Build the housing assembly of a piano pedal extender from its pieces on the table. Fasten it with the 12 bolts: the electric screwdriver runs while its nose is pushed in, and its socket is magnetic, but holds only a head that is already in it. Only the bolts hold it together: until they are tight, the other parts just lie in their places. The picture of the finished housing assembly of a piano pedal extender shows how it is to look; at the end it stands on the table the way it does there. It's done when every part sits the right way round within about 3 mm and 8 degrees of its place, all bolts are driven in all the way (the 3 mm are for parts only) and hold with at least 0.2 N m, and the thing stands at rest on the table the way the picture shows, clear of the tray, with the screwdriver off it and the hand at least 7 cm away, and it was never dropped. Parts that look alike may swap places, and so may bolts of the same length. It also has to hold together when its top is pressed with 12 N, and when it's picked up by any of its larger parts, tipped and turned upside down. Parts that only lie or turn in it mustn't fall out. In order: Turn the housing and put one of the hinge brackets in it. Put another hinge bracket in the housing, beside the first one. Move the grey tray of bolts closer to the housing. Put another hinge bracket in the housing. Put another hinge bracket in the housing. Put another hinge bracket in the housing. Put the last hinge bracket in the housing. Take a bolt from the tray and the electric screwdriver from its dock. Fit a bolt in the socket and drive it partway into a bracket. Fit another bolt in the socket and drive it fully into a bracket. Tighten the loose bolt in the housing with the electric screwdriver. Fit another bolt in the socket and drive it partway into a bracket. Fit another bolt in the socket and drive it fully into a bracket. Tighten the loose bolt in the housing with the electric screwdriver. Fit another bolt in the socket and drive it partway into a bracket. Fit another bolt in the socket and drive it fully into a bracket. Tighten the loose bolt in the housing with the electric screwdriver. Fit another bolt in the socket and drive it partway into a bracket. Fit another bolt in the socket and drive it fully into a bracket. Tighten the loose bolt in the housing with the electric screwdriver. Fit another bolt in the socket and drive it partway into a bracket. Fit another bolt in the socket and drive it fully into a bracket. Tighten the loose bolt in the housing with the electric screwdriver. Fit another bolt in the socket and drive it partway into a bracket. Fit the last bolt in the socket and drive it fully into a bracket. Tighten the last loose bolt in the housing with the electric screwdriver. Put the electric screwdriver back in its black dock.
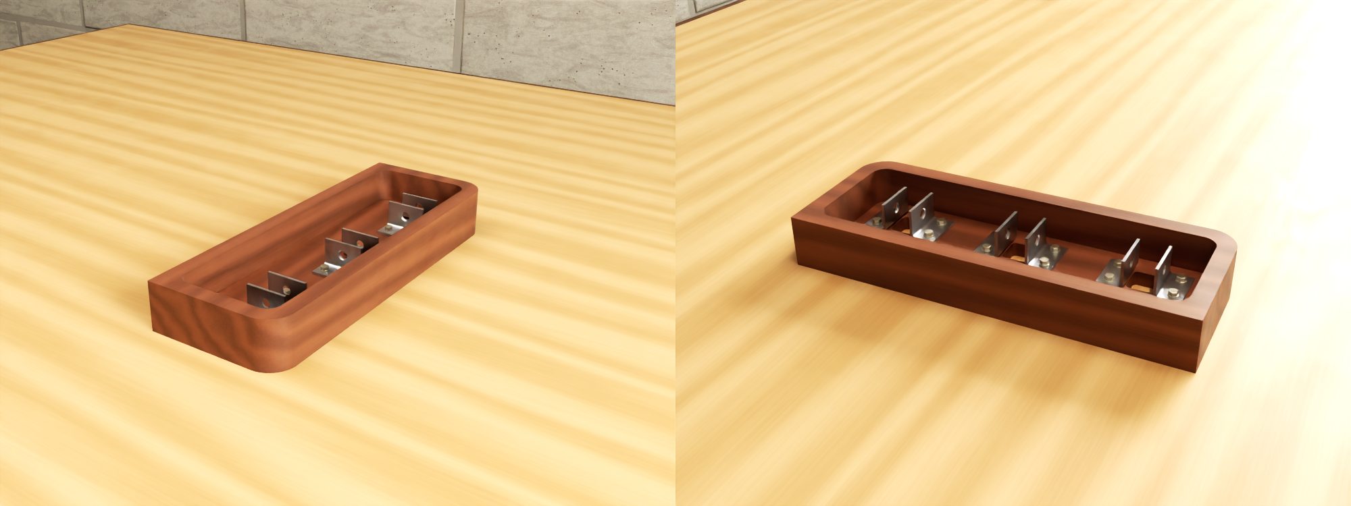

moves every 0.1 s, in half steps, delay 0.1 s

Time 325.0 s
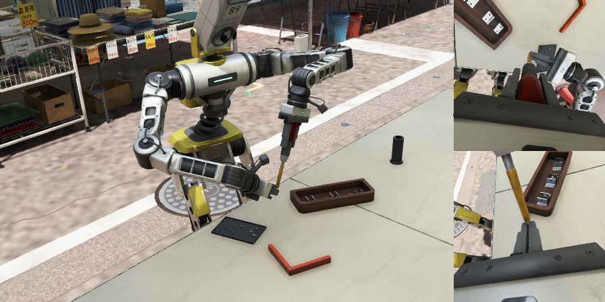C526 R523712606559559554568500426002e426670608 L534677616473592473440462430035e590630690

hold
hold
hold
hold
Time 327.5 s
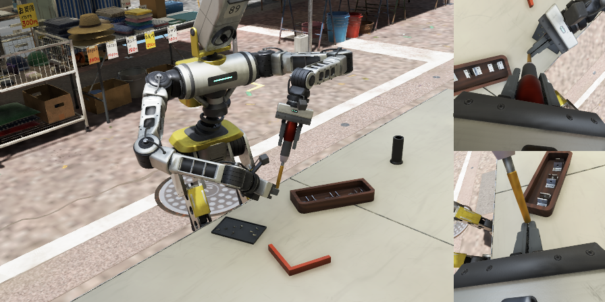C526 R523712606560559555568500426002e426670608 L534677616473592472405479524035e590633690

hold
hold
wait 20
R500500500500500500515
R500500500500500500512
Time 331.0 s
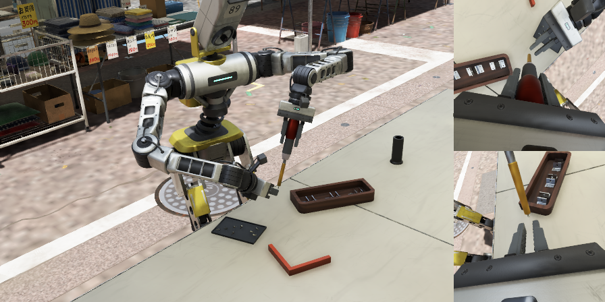C526 R521710604559560554568500427014e425669608 L536675617473593473405479522034e590632691

R451504465476496519507 L568490509515478497500
R441518462467494528500 L581498509519472494500
R436528459462492534500 L587504510518470491500
R434534458457492539500 L590508509517470493500e504488514
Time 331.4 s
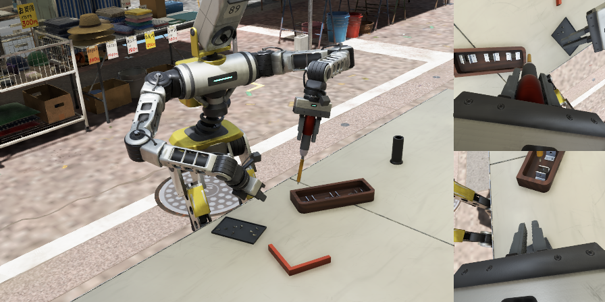C526 R510712596546579542571496429011e421663606 L552674619481596481402481502034e592631694

R434538458456490540500 L588512508517468493500
R434540458459490539500 L587518507516468490500
R436542459463490537500 L584524508515470490500
R441542462467492532500 L581530509515472490500
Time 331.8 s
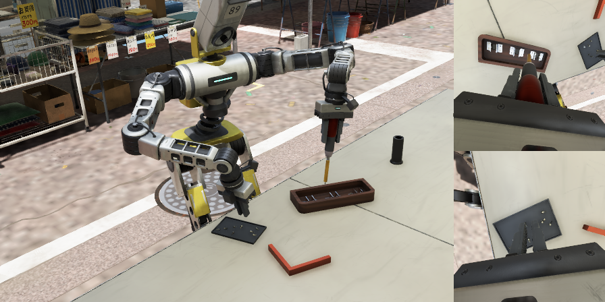C526 R495721587517597516577497436011e419656604 L571678620490599490403488477034e592629696

R456540472476494524500 L575532508512472490500
R474538482484496517500 L567536506512474490500
R489534492 L550536504508482493500
R496526498 L533534502505488496500
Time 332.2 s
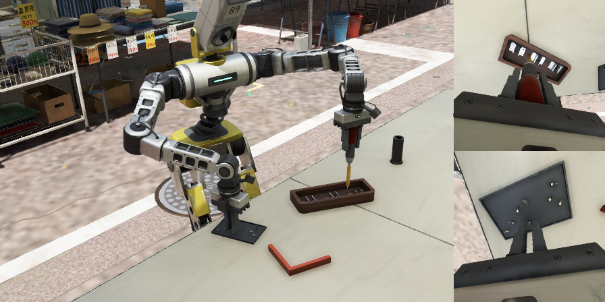C526 R487730582500600500580500439011e420656604 L587686622498600498410498457034e592631695

R498516499500500500500 L516530499502494496500
R500510500 L504526500
R500506500 L500518500
L500510500
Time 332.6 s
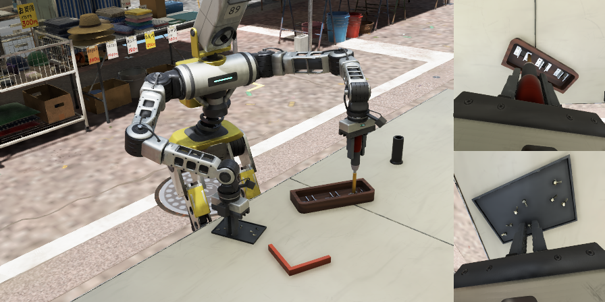C526 R487733581500600500579500439011e421658604 L590693622500600500411500454035e592634694

L500504500
hold
hold
hold
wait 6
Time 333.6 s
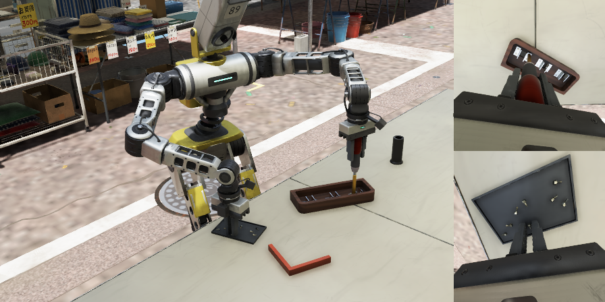C526 R487733581500600500579500439011e421658604 L590694622500600500411500454034e592635694

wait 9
R500500500500500500497
R500500500500500500507
R500500500500500500507
R500500500500500500507
R500500500500500500507
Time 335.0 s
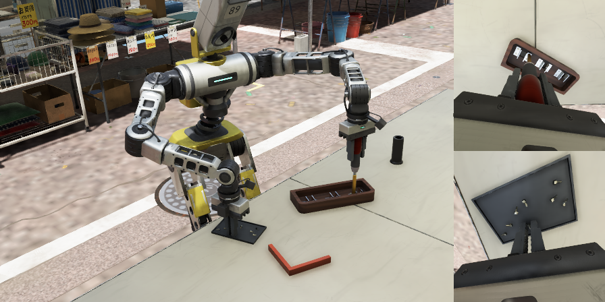C526 R487733581500600500579500439007e421658604 L590694622500600500411500454034e592635694

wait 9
R501500503
R504500505
R507500508500500500514
R505500507500500500504
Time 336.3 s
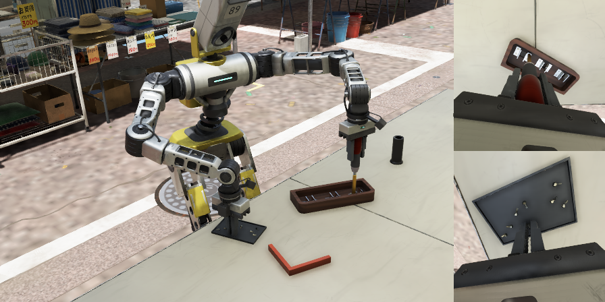C526 R487733582500600500579500439021e421658604 L590694622500600500411500454034e592635694

R501500503500500500497
R500500500500500500497
hold
hold
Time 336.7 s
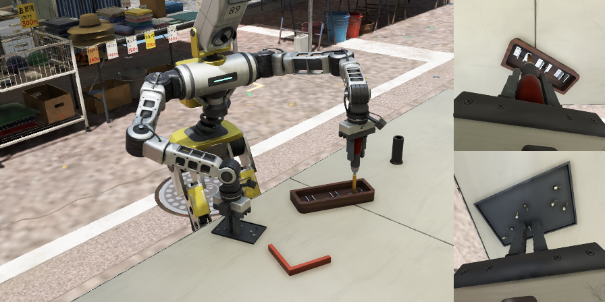C526 R488733583500600500579500439013e422658604 L590694622500600500411500454034e592635694

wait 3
R500500500500500500503
R500500500500500500503
R499500497500500500497
R496498495
R495500493
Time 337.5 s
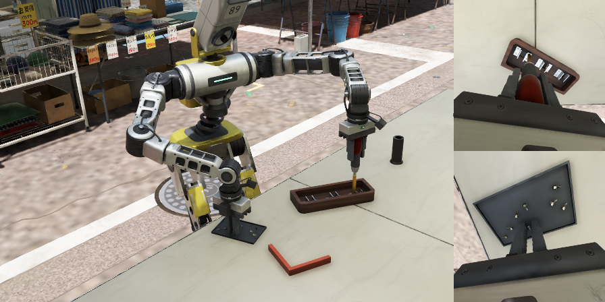C526 R488733582500600500579500439011e422658604 L590694622500600500411500454034e592635694

R494502490
hold
hold
hold
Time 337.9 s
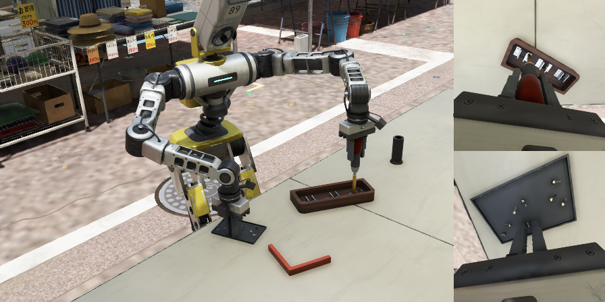C526 R487733581500600500579500439011e421658604 L590694622500600500411500454034e592635694

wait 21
R498500499
R498494499 L499498502
R500486500500498500500
R502476501500494500500 L499498502
R501474503500492500500 L499500502
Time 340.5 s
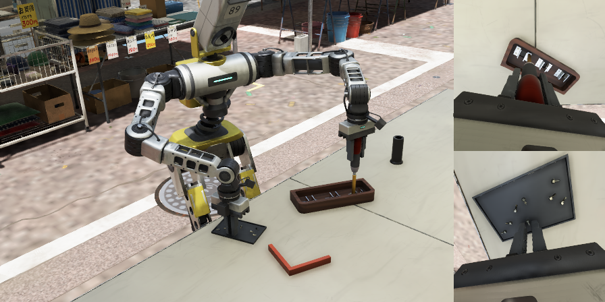C526 R487730581500600500581500441011e421657604 L590694622500600500411500454034e592635694

R503478504500488500500 L499504502
R504490505500486500500 L500506500
R503506504500486500500
R501520503500488500500 L500500500
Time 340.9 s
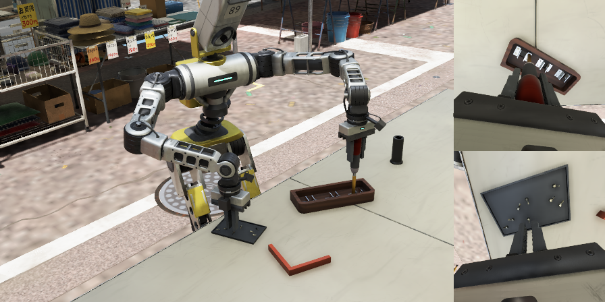C526 R487728582500600500585500448011e420655604 L590695622500600500411500454034e593636694

R501524503
R502520501
R500514500
R500508500
